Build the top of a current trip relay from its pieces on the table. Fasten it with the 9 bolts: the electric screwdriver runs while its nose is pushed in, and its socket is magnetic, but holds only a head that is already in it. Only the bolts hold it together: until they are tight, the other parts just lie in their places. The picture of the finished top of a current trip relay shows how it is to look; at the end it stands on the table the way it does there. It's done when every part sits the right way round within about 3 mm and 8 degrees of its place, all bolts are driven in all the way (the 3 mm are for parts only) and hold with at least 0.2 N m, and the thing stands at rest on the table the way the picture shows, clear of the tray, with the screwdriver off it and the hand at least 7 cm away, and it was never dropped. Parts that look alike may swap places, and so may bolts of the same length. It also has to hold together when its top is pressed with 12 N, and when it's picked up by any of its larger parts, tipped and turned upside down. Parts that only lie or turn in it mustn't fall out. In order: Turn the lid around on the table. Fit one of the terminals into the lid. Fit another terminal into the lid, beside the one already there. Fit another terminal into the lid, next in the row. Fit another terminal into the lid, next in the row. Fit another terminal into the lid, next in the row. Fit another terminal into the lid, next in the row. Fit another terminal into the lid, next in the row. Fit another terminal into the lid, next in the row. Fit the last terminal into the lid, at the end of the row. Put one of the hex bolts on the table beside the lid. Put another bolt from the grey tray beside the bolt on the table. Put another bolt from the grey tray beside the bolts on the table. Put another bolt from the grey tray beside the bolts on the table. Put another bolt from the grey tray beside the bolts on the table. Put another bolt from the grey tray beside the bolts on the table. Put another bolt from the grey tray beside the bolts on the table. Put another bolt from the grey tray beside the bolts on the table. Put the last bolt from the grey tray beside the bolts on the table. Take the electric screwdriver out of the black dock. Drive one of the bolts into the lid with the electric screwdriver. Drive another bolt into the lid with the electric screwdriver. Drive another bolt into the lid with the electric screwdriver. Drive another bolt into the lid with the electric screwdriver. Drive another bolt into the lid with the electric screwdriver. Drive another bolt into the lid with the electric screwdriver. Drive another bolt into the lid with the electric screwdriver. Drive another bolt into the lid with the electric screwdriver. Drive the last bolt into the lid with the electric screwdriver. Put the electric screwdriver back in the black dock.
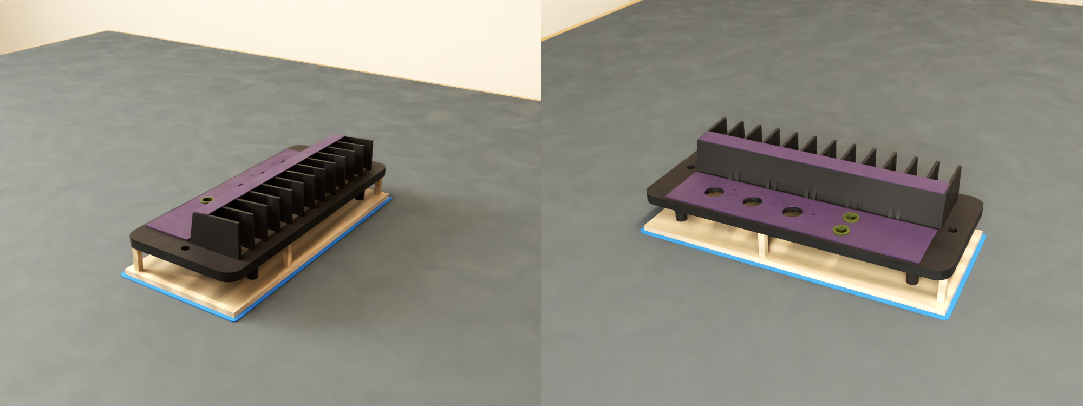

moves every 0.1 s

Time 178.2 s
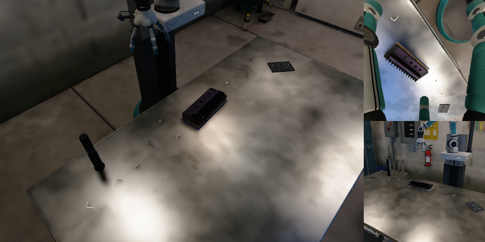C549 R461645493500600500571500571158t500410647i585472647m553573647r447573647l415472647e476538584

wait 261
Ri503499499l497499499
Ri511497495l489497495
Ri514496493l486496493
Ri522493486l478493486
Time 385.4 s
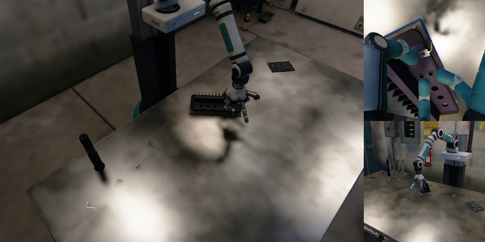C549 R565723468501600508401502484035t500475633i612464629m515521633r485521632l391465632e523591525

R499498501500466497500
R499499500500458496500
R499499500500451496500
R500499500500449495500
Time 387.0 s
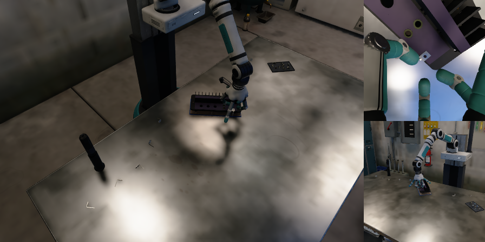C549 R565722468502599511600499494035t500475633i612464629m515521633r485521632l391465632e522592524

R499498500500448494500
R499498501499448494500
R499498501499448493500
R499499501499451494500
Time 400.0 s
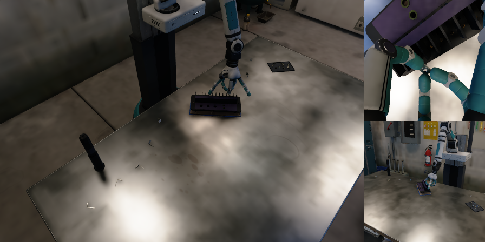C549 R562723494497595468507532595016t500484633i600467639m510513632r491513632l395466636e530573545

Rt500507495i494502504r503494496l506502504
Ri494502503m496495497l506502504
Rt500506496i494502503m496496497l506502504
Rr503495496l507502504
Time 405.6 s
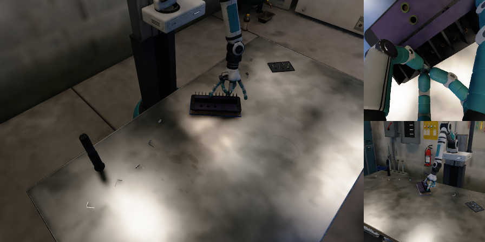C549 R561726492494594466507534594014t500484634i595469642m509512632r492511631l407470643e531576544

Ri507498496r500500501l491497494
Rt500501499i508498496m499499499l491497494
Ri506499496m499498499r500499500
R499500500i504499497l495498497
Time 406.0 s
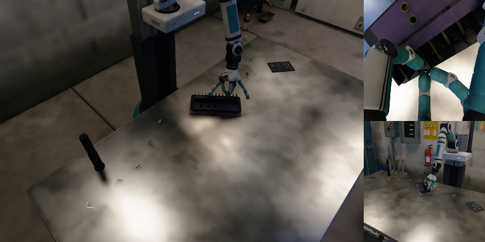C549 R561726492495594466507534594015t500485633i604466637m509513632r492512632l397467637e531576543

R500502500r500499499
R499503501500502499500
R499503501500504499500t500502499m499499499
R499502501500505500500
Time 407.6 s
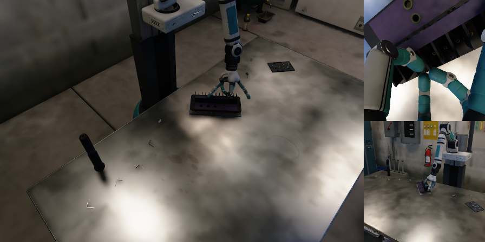C549 R562728492498594466500534594012t500487631i611464631m508512632r492512632l392465633e531577542

Ri504498496
Rt500497502i501500499
hold
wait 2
Rt500496501m501502500r499501500
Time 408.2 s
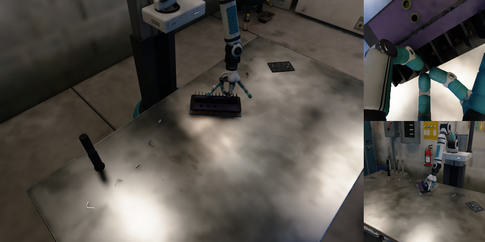C549 R561728492497594466501534594014t500485632i613463629m509512632r492512632l387463629e532577542

R499500499499503499500t500492501m503504500r497504500
R498499497497505498500
R498497497494504499500t500492502
R498496498490501500500
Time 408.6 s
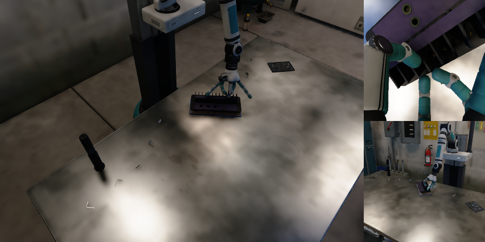C549 R561727491496592460506540591024t500478632i613463629m511516632r489516632l387463629e532577543

R498497499487500501500t500496502
R498498499487500501500t500496501m502502500r498502500
R499497498491500500500t500499499m502503500r498503500
R499496496495500500500t500502499r498502500
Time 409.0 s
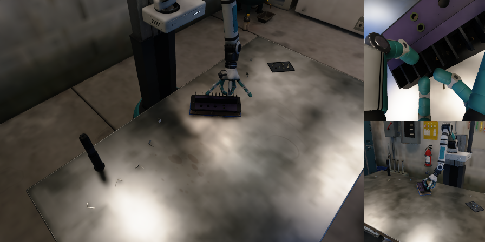C549 R561726490496585447506553584030t500475633i613463629m513517632r487518632l387463629e535578546

R499495495t500499499m503504500r497504500
R499496495t500497499m503505500r496504500
R499497496t500496500m503504500r497504500
R499499498m502503500r497503500
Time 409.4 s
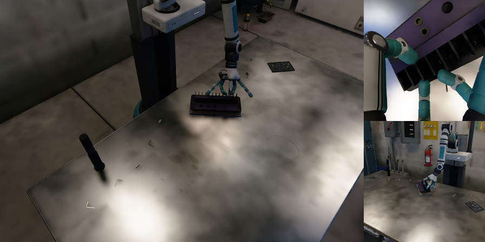C549 R561725488496584446506554584039t500473632i613463629m516523633r484522632l387463629e535578546

R499499500m502501500r499501500
R499497502t500503500m501500500r501499500
R500492504t500502499m499499499r501499499
R501487505t500507496i497501503m496494497r504495497l503501503
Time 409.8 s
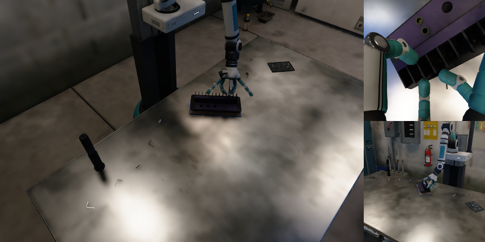C549 R562723489496584446506554584039t500474632i613463629m517523632r484522632l387463629e535576546

R503487505505500500500t500512492i494502505m492490493r507491493l506502505
R506490504509500499500t500514491i494502505m492488492r508489492l506502505
R508491503511500499500t500510495i494502505m494491495r506492495l506502505
R508492503512500499500t500491506i504498496m503504505r497504505l495498496
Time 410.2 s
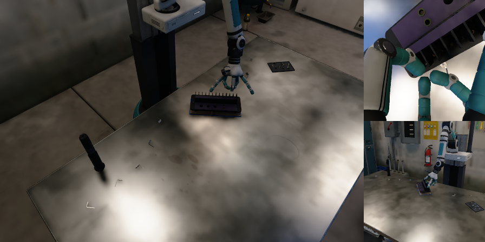C549 R564719491496589455506545589013t500487624i607465634m509513626r491513625l393465634e532572548

R508492503512500499500i506498495r495507507l494498495
R508492504512500498500t500489507i506498495
R508491505512500498500
R507492504510500499500
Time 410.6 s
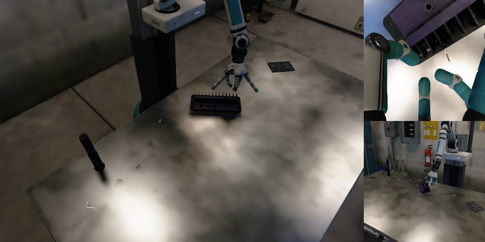C549 R568716493498596472507528596032t500476632i613463629m514519632r486519632l388464630e529570547

R504496503506500499500
hold
hold
hold
hold
hold
hold
R499499500
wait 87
Rt500501500
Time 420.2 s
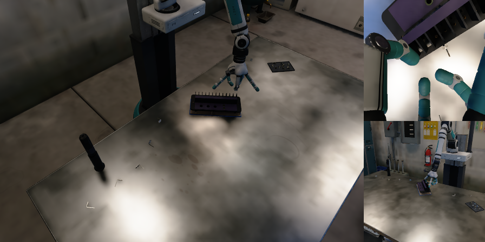C549 R569716494498597476507524597032t500475632i613463629m514519632r486519632l388463630e528570547

R497502502498504499500r500499500
R496507505496509497500t500504498i498501501m498498499r502498499l500501500
R495509507495512495500t500509494i496502504m495493495r505493495l502501502
R495509507494514494500t500515489i494502505m491488491r509488491l504501504
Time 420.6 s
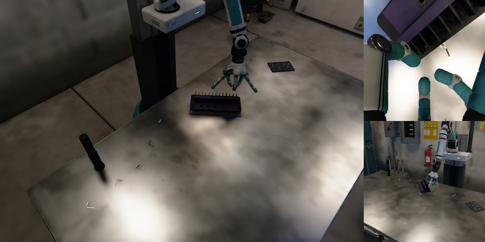C549 R568718496499596472519528594026t500479631i611464631m513517631r488517631l390465632e529570547

R494509507494514494500t500517487i494502505m490486488r510486488l506502505
R495509508494514494500t500513492i494502505m492489492r508489492l507502505
R494509508494514495500t500507499i494502505m494492496r506493497l506502505
R494510508494515494500t500504502i494502504m495495499l506502505
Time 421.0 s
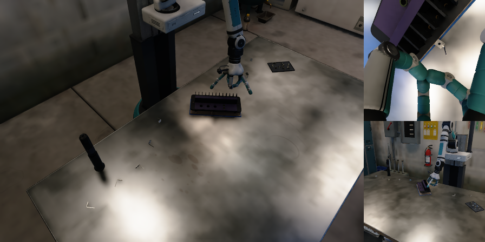C549 R567722498500593464537533587001t500493621i605466635m506507624r494507623l396466637e532572549

R494510508493516494500i494502504m495496499r504496500l506502504
R494509507493515494500t500490508i510497492m503507507r497507507l490497491
R494510507493515494500i512496491
R494510507494514494500i511496491
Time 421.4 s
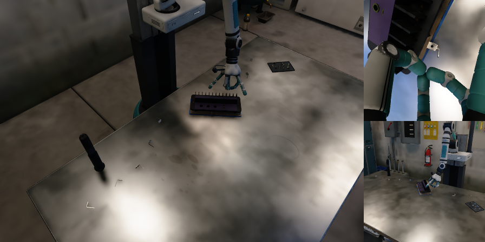C549 R564727501499589455560537571009t500487630i608465633m508510631r492509630l393465634e536575550

R495508507495513494500l494498495
R496504505497508496500
hold
R499499500499501500500
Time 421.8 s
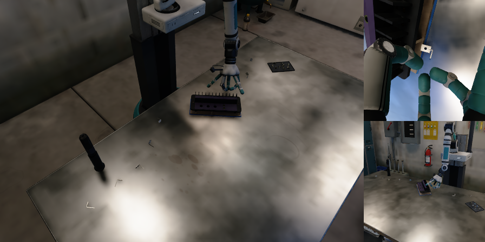C549 R563729503498587451570536561015t500484632i612463630m509513632r491512632l387463629e539577551

hold
R499499500500500500500
hold
hold
hold
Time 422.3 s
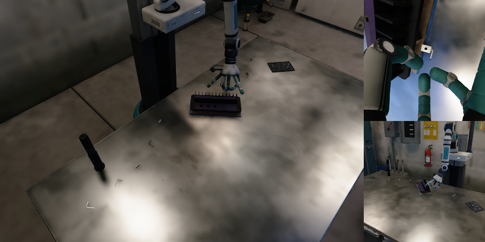C549 R563729503498587450570537561015t500484632i612463629m509513633r491512632l387464629e539577551

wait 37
R498500500
R498503500
R498506500
R498510499
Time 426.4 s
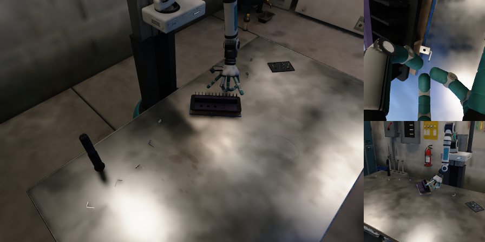C549 R563731503498587450570537561015t500484632i612463629m509513633r491512632l387464629e539579551

R497512498
R497511498
R498508498
R499505499500500500500
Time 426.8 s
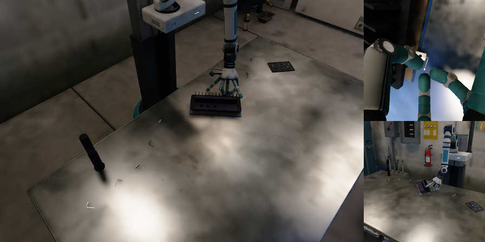C549 R562736502498587450570537561015t500484632i612463629m509513633r491512632l387464629e541583549

R499502500
hold
R499500500t500501500m499499500r500499500
Rt500504500m497496500r502497500
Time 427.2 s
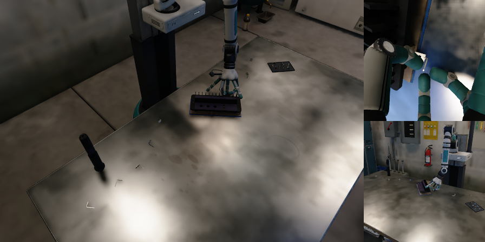C549 R563736502498587450570537561015t500484632i613463629m509513633r491512632l387464629e541584548

hold
Rt500504501m497496500r503497501
Rt500505501m497496500r503496501
Rt500505500m497496500r503496500
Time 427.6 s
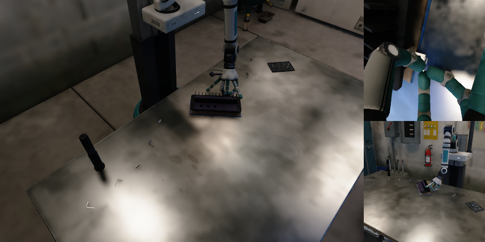C549 R563736502497587450570537561005t500490633i613463629m507508634r493508634l387464629e541584548

Rt500505500m496495501r504495500
Rt500504499r504496500
Rt500503498i499500501m497498497r503497497l501500501
Rt500504496i495502504m496497494r504496494l504501503
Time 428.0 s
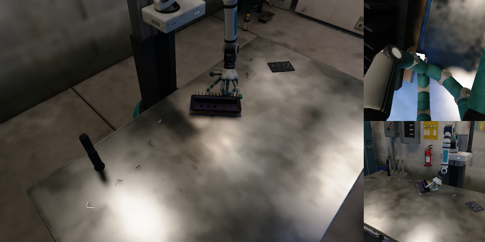C549 R563736502497587450570537561000t500493633i612463629m505505634r494506635l387464629e541584548

Rt500506495i494502505m495496493r505495493l507502506
Ri494502505
Ri494502505m497497496r504496496l506502505
R500499500i494502505l506502505
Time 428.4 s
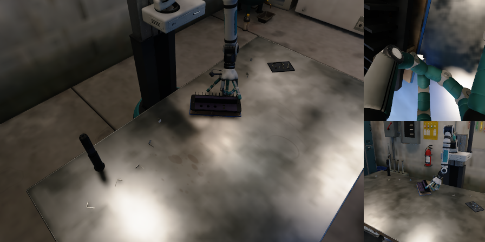C549 R562736502497587451570537561000t500494632i609464632m505505632r495506633l395466636e541584548

R500498500m497497497l506502505
R500497500t500504496i494503505l506502504
R500496501i494503505l505501503
R499495502i494503505l502501502
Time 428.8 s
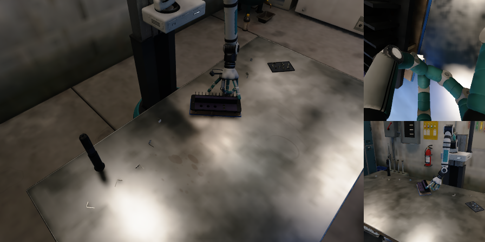C549 R563735502497587451570537561000t500494631i605466636m505505632r495506633l401468640e541583549

R498493502i494502504l504501502
R498491502i494502504
R498489502i493502504l503501502
R498487502i493502504l503501502
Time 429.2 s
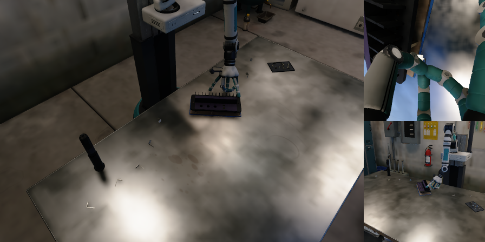C549 R562732503498587450570537561000t500494631i598468641m505505632r495506633l405469642e540580550

R498485501l503501502
R498489500i495502502l501501501
hold
Ri497501501
R499500500l499499499
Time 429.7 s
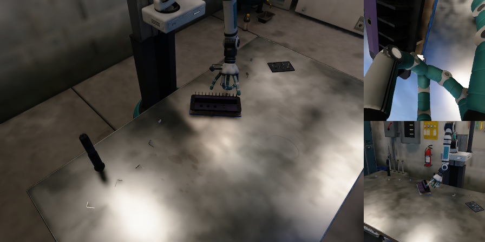C549 R562728503498587450570537561000t500494631i590471644m505505632r495506633l405470643e538576551

Ri499500501r503496496l498499499
Rm497496497
Rt500505496l499500499
Rl497499498
hold
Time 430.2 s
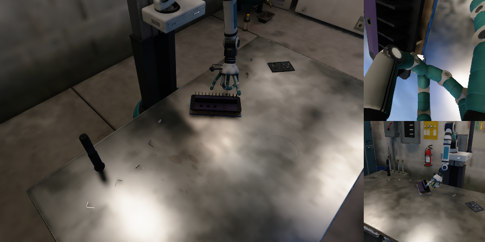C549 R562728503498587450570537561000t500494631i589471645m505505632r495506633l404469642e538576551

Rl500500499
Rl500499500
Rm498496497l501500500
Rl503501502
Rl501501501
Rl502501501
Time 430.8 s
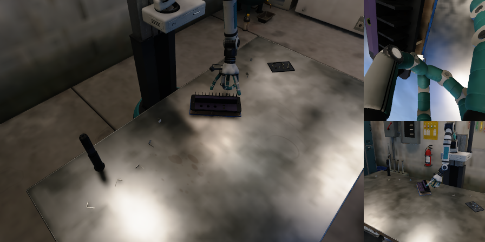C549 R562728503498587450570537561000t500494631i589471645m505505632r495506633l403469642e538576551

Rr503496497
Rl499500499
Rl501500500
Rl502501501
hold
Rm498497498l504501502
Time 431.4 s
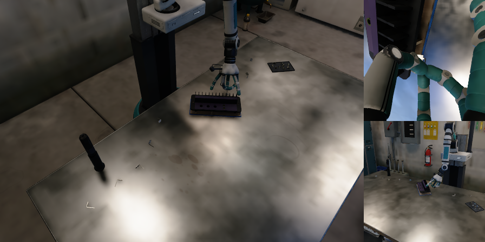C549 R562728503498587450570537561000t500494631i589471645m505505632r495506633l407470643e538576551

hold
hold
Rl502501501
hold
hold
Rl502500500
hold
Rl501500500
hold
Rt500505495
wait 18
R500499503502500500500t500506495
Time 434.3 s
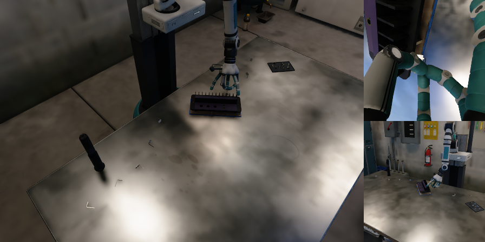C549 R562728504497587451570537561000t500494631i589471645m505505633r495506633l411471645e538576551

R500499507504500500500
R501499513507500499500
R501500520510500499500
R503500525512500499500
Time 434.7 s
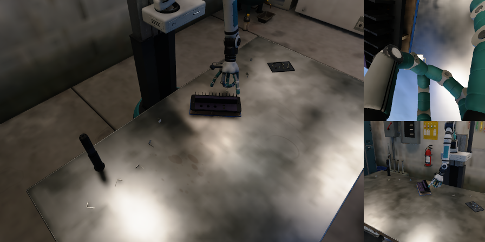C549 R563728509498591459570531564000t500494631i589471645m505505633r494506633l411471645e537575553

R505500527513500499500
R506501526513500499500
R505500524512500499500
R504500523511500499500
